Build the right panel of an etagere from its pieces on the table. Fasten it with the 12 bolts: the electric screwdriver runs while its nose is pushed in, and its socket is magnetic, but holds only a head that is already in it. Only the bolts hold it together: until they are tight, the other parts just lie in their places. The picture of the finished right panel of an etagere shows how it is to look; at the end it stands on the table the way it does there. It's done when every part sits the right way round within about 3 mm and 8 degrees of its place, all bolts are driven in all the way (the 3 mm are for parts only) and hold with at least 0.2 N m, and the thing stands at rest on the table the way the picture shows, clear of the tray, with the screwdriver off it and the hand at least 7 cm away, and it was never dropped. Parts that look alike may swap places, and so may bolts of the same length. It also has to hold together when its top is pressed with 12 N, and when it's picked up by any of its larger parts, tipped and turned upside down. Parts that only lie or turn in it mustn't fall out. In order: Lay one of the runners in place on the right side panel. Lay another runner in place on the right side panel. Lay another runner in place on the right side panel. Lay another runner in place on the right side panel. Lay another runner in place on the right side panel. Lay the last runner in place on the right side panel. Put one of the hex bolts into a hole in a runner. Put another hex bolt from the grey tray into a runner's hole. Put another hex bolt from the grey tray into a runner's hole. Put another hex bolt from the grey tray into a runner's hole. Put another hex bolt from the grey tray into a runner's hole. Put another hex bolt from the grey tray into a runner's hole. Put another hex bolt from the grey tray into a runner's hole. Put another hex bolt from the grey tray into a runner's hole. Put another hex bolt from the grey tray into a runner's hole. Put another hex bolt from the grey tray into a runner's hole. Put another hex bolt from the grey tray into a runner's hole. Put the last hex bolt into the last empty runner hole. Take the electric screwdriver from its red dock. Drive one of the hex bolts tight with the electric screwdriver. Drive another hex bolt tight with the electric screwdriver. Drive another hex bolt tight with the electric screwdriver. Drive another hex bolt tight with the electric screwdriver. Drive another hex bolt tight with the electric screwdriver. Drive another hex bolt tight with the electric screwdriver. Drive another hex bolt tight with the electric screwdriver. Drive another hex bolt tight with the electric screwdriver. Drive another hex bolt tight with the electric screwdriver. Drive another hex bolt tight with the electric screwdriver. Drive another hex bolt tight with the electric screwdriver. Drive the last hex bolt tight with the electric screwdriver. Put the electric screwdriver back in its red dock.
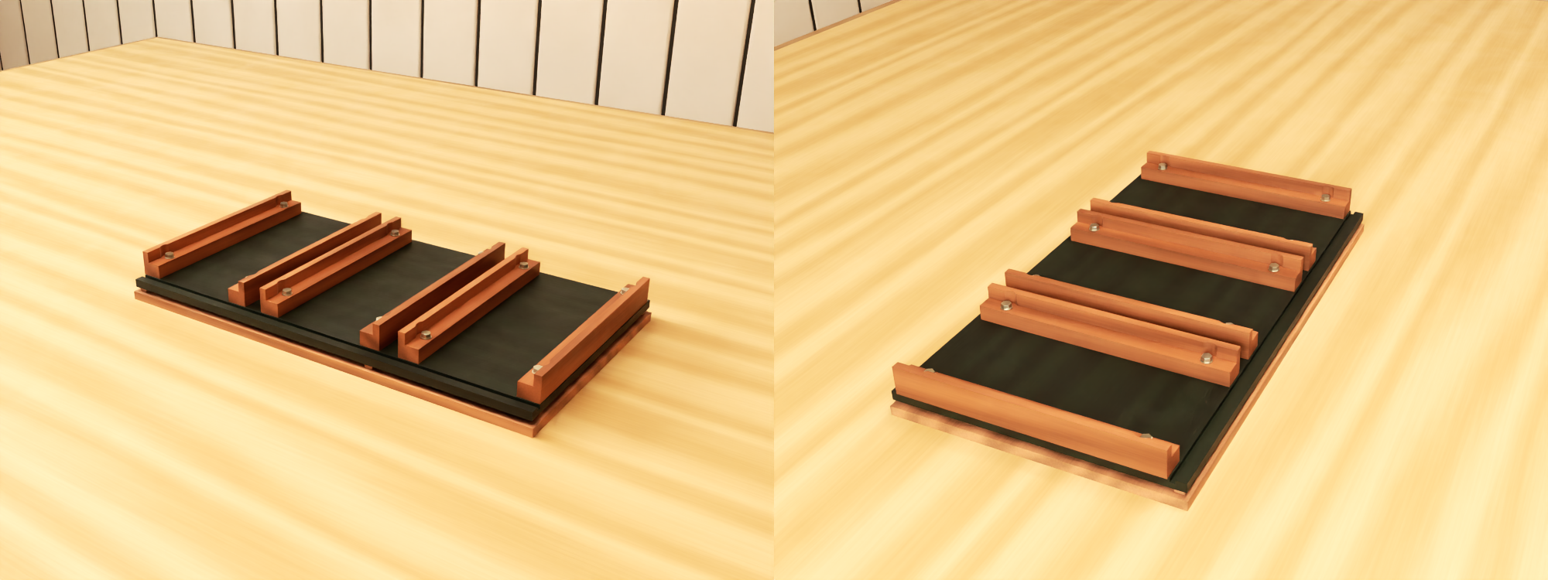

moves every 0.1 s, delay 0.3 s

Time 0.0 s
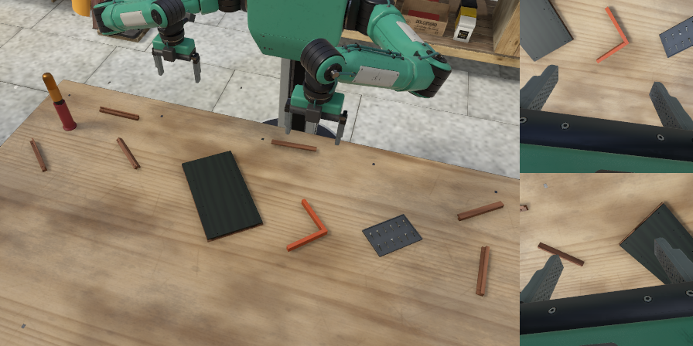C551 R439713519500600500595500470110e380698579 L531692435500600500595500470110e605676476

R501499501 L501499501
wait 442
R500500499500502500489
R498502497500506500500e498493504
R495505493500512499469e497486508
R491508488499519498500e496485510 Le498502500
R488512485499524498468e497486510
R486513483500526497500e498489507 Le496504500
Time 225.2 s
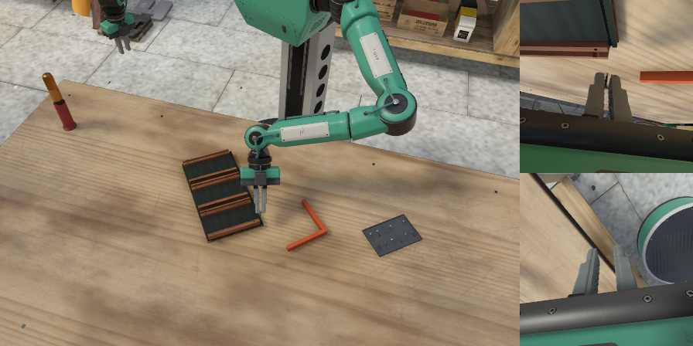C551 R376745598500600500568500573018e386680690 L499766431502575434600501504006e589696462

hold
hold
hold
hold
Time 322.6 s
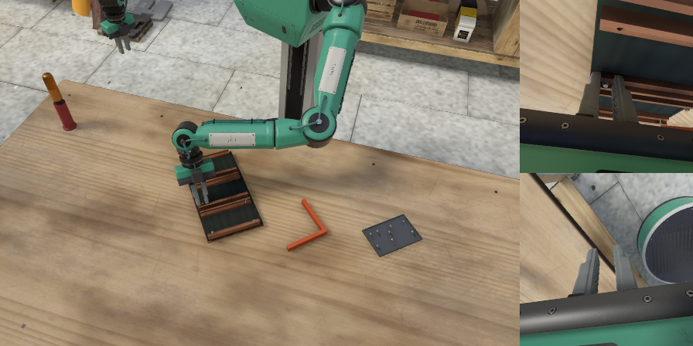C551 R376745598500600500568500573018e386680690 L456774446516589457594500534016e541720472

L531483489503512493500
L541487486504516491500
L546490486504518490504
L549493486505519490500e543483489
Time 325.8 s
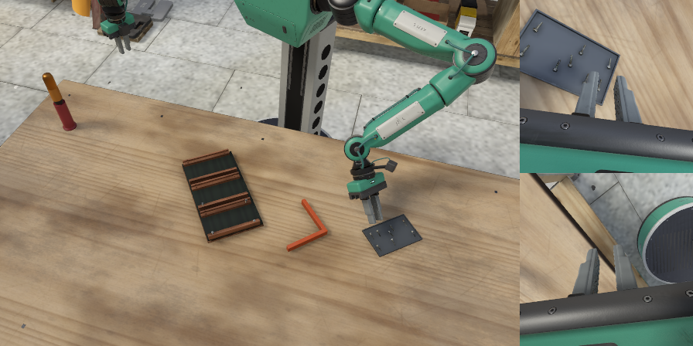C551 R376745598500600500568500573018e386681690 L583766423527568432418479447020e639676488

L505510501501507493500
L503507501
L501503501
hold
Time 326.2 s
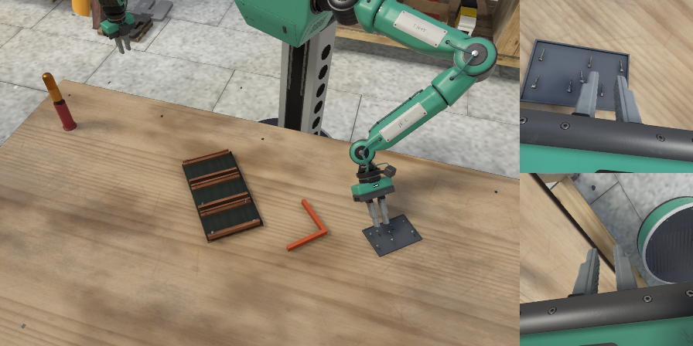C551 R376745598500600500568500573018e386681690 L588770422526564428406499466020e640675489

hold
hold
hold
hold
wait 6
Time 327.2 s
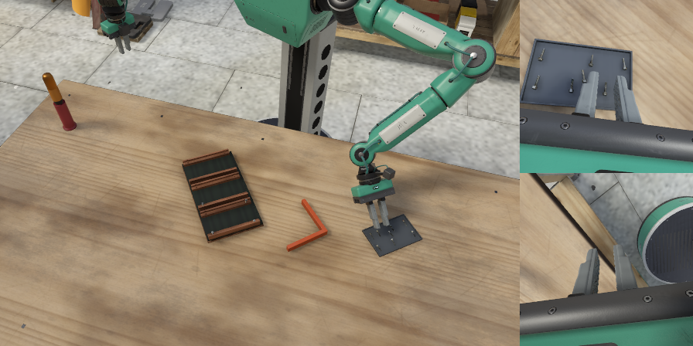C551 R376745598500600500568500573018e386681690 L588772422526565428406500467020e640676488

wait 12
L500500500500501500496
L500504500
L500508500500499500500
L499512500
L498515500
L499512501
L500507501
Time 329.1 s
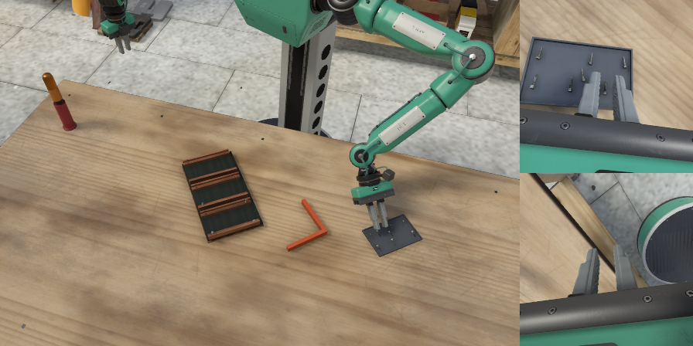C551 R376745598500600500568500573018e386681690 L588774422526565428406500467016e639677488

L500503501499500500503
hold
L501501501500500500496
hold
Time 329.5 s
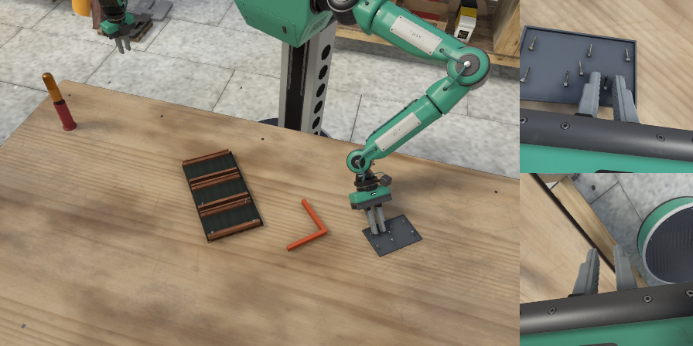C551 R376745598500600500568500573018e386681690 L587779422526565428406500466016e637680486

L501501501501500500496
hold
L501501501500500500497
hold
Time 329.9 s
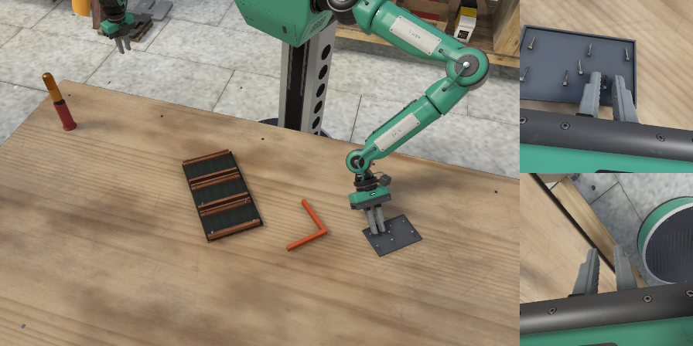C551 R376745598500600500568500573018e386681690 L587779422526564427406500466015e636680485

L501501501501500500497
hold
hold
hold
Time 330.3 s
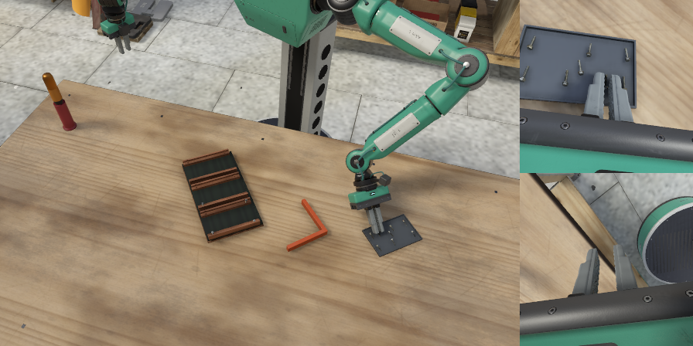C551 R376745598500600500568500573018e386681690 L587779422526563427406500466007e636680485

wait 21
L501498501
L500493501
L495486502502500501500
L486481507505500502500
L475481512509500503500
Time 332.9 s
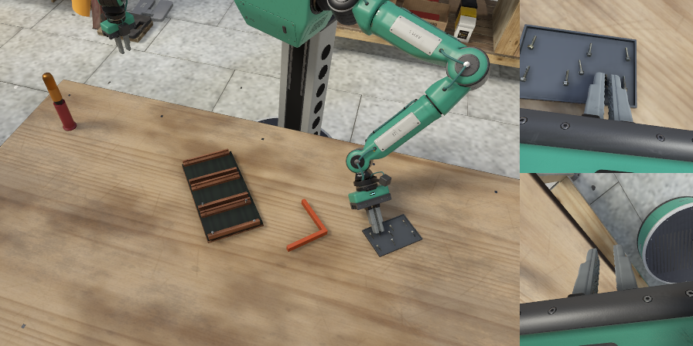C551 R376745598500600500568500573018e386681690 L587779422526564428406500466006e636680485

L464484517513500505500
L457488519516500506500
L453489521518500506500e486503487
Re500501499 L452490522518500506500
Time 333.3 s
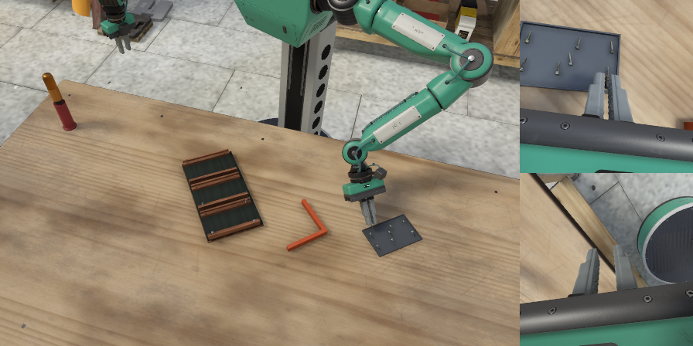C551 R376745598500600500568500573018e386681690 L579772426524572435406500466006e638678487

L453491524518500507500e481505483
L451492524518500507500
L450492523518499507500
L450496524519500507500
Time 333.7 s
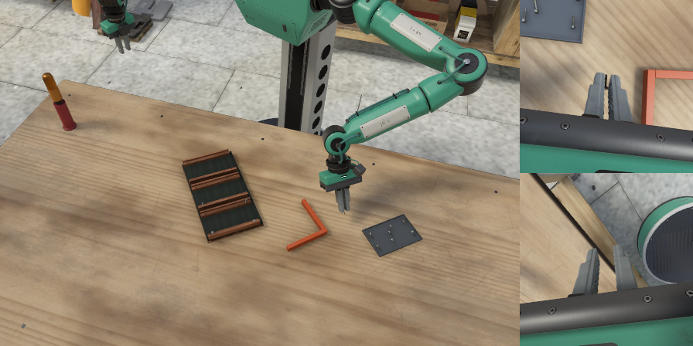C551 R376745598500600500568500573018e386680690 L561768434518587453406501466006e633680482

L450496523519500507500
L450496523519500507500
L449496524518500507500e465508481
L450496523518500507500
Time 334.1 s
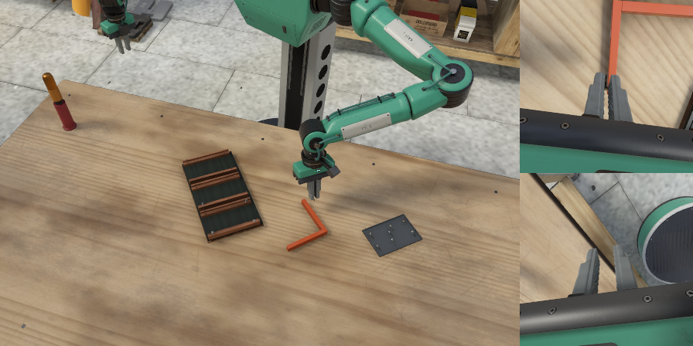C551 R376745598500600500568500573018e386681690 L540765444508597479406500466006e622683474

L451496523518500507500
L450499523519499507500
L451501523519500507500
L452502522518500507500
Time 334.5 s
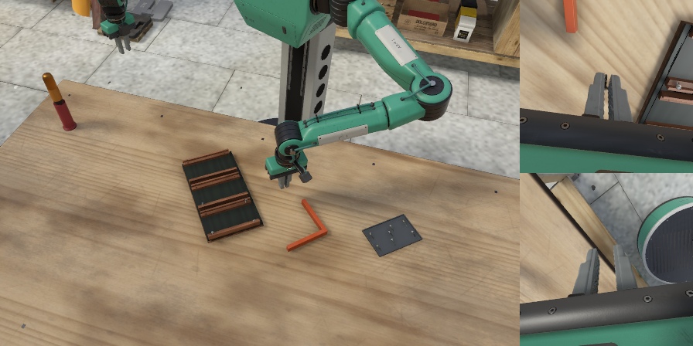C551 R376745598500600500568500573018e386682690 L515763455497599510406501466006e608687466

L453503522518500507500
L458505521516500506500e465517497
L468507517512499505500
L479510511507499504500
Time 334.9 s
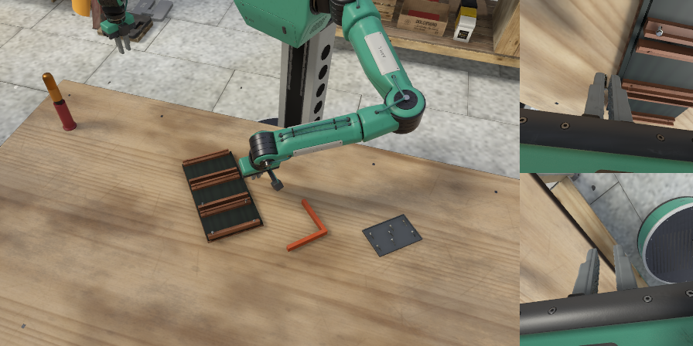C551 R376745598500600500568500573018e386682690 L493764465488592537406501466006e592694462

L491512505503500502500
L498508501501500501500
hold
hold
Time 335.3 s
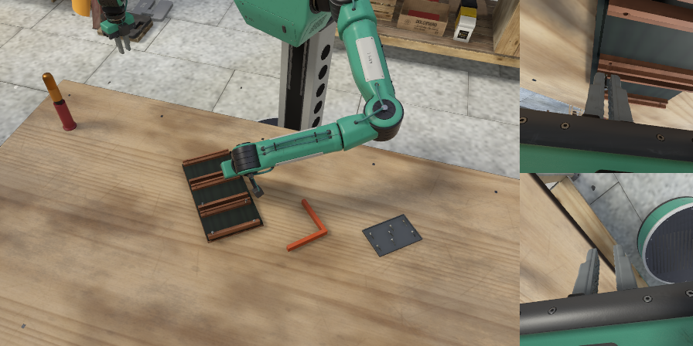C551 R376745598500600500568500573018e386681690 L481768471482584551406501466006e580701462

L501500500
hold
hold
hold
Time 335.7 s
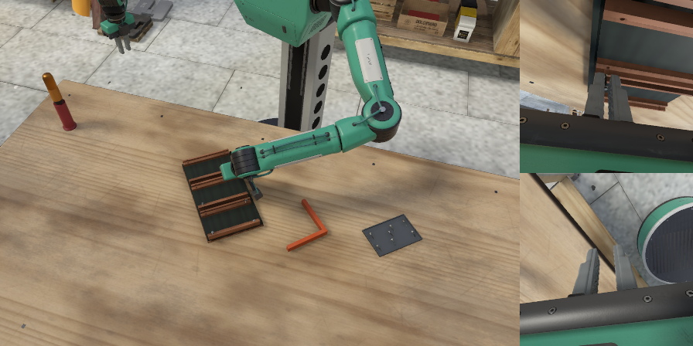C551 R376745598500600500568500573018e386681690 L480770471482584551406501466006e579703462

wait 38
L500501501
L500503501
L500504501
L500504500
L500503500
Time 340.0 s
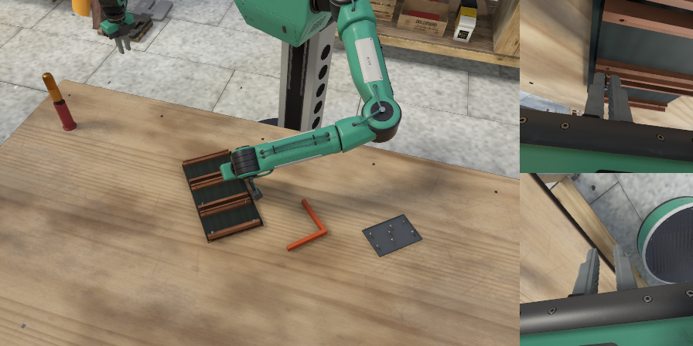C551 R376745598500600500568500573018e386681690 L480770471482584551406501466006e579703462

hold
L501501501
hold
L501502501
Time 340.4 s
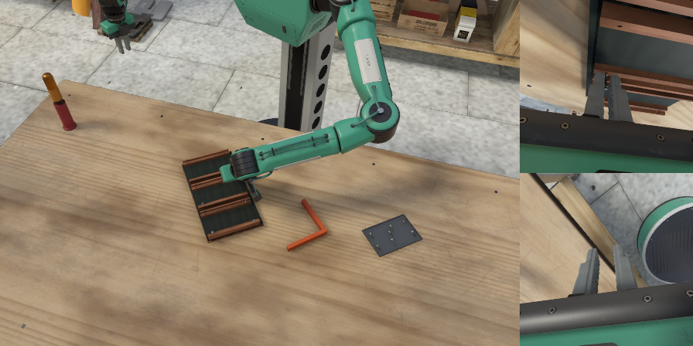C551 R376745598500600500568500573018e386681690 L480772471482584551406501466006e579704462

L501503500
L501504500
L501503500
hold
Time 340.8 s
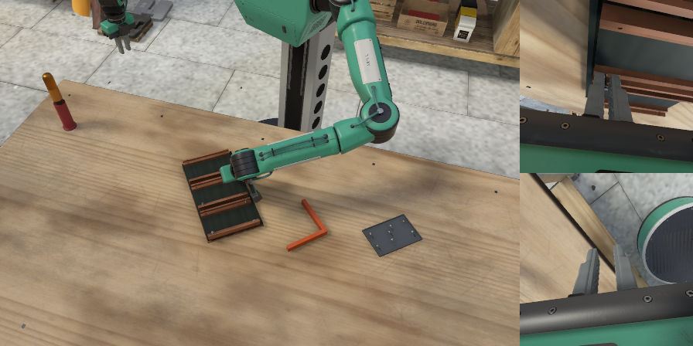C551 R376745598500600500568500573018e386681690 L480773471482584551406501466006e578704462

hold
hold
hold
hold
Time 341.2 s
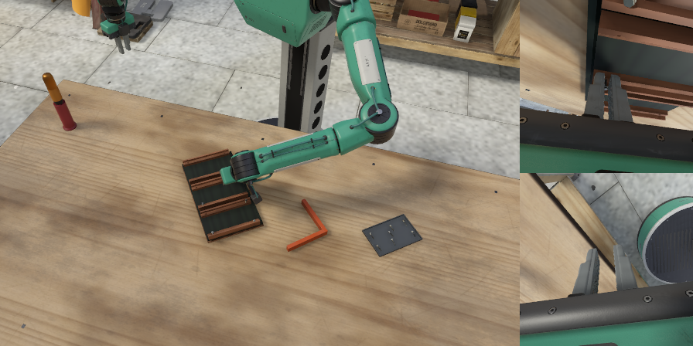C551 R376745598500600500568500573018e386681690 L480775471482584551406501466006e578705462

hold
hold
hold
hold
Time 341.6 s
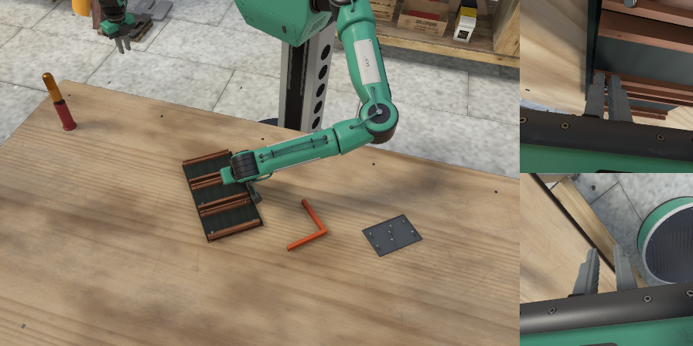C551 R376745598500600500568500573018e386681690 L480774471482584551406501466006e578705462

hold
hold
hold
hold
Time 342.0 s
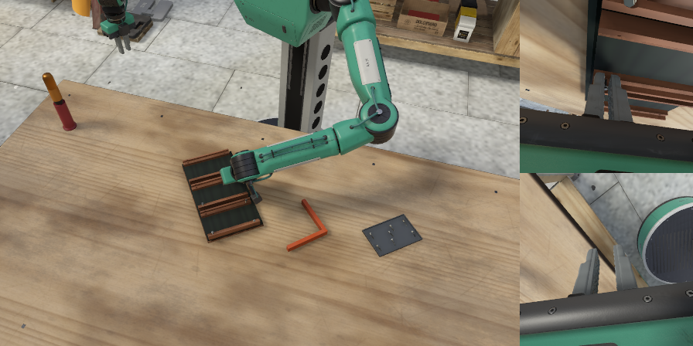C551 R376745598500600500568500573018e386681690 L480774471482584551406501466006e578705462

hold
hold
hold
hold
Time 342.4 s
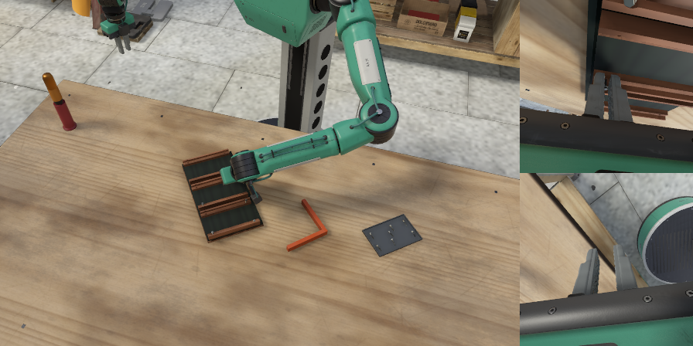C551 R376745598500600500568500573018e386681690 L480774471482584551406501466006e578705462

hold
hold
hold
hold
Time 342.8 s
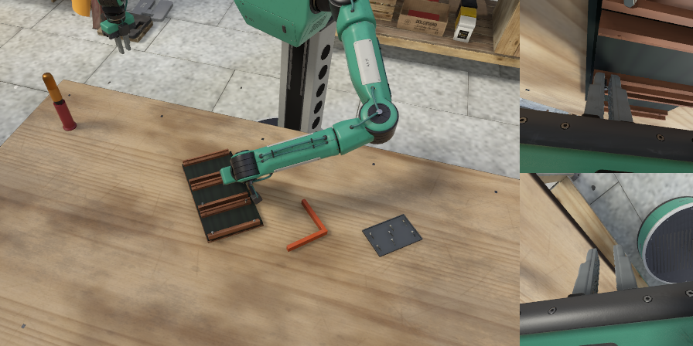C551 R376745598500600500568500573018e386681690 L480774471482584551406501466006e578705462

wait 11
L501500501500500500507
hold
L501499500
hold
L501498500
L501495501
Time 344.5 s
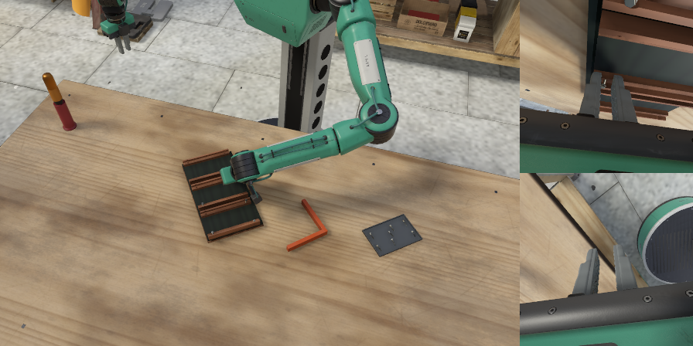C551 R376745598500600500568500573018e386681690 L480775471482584551406501466013e578705463

L502491500
L508484498498500499500
L516480494495500498505
L527482487491500497500e522480497
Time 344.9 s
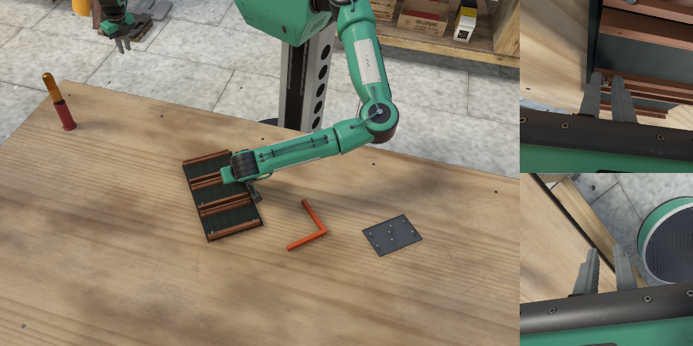C551 R376745598500600500568500573018e386681690 L480773471482584551406501466013e578705462

L538486482488500496500
L546489479485500495500
L550492477484500494500
L551493477484500493500
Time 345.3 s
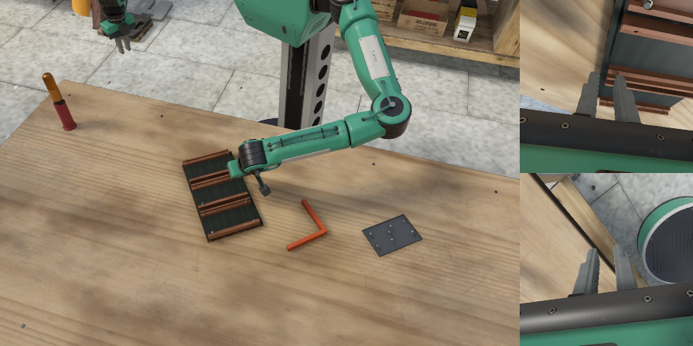C551 R376745598500600500568500573018e386681690 L489766467485589543406500466018e585699461

L550494477484500494505e533481510
L549497477484500494500
L550499477484500494500
L550501478484500493497
